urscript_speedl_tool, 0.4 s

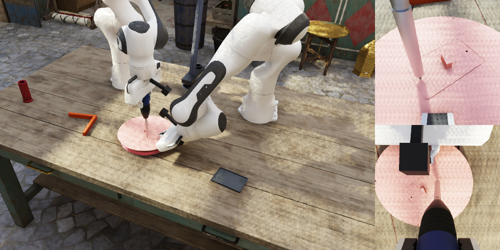R -149 631 1011, 0 100 0, -40 0 -92, 37. L -88 790 1007, -79 50 35, 40 0 91, 0. Camera 1603, 1 59 81, 100 -2 0

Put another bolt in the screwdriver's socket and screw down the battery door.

speedl(in_tool([0.000, 0.000, 0.008, 0.00, 0.00, 0.00]), a=5) # right
rq_move(253) # right
speedl(in_tool([0.000, 0.000, 0.000, 0.00, 0.00, 0.00]), a=5) # left
rq_move(247) # left
